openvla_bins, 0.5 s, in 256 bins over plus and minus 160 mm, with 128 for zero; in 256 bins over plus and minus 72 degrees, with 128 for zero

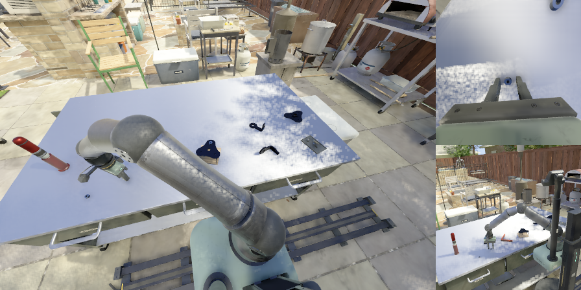R -450 151 688, 0 63 78, -93 -29 23, 34. Base. Head -13 52. Camera 650, 0 -62 -78

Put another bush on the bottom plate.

128 129 129 128 128 128 22 128 128 128 128 128
